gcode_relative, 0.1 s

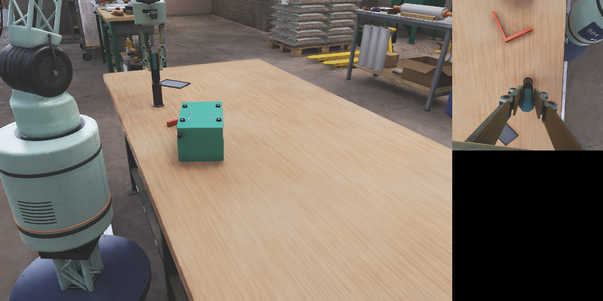R 500 -219 182, 5 0 -100, -28 96 -1, 33. Base. Camera -928 -573 538, 89 4 -46, 5 -100 0

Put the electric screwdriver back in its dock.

G91 G1 X0.0 Y0.0 Z0.0 A0.0 B0.0 C0.0 S49.6
